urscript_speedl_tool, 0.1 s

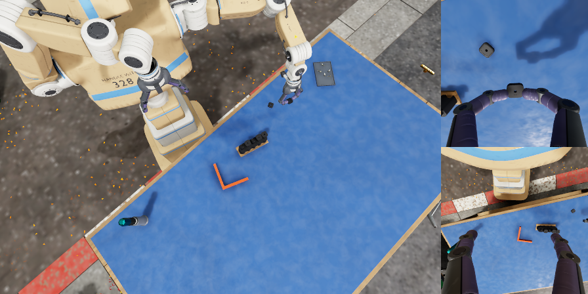R -212 668 356, 0 100 0, 89 0 46, 126, tips 0 -74 146, 0 74 147. L 288 1057 534, 10 98 -16, 87 -1 49, 21, tips 0 20 130, 0 -17 130. Base. Camera 1136, -5 96 28, 100 5 0

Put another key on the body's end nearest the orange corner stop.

speedl(in_tool([0.000, 0.000, 0.000, 0.00, 0.00, 0.00]), a=5) # right
rq_move(0) # right
set_thumb([0.000, 0.000, 0.000]) # right
set_index([0.000, 0.000, 0.000]) # right
speedl(in_tool([-0.048, -0.219, -0.058, -0.20, -0.01, -0.81]), a=5) # left
rq_move(243) # left
set_thumb([0.000, 0.000, 0.000]) # left
set_index([0.000, 0.000, 0.000]) # left
set_base([0.000, 0.000, 0.00])
